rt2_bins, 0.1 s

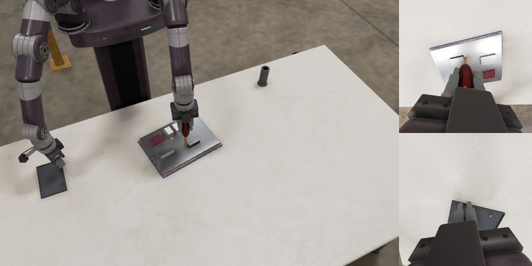R 411 -412 33, -3 8 -100, 92 38 0, 8. L 535 71 155, 2 1 -100, -25 -97 -1, 31. Base. Camera 1300 -242 1193, -55 27 -79, 42 91 2

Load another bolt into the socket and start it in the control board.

0 128 128 128 128 128 128 231 128 128 128 128 128 128 255 128 128 128
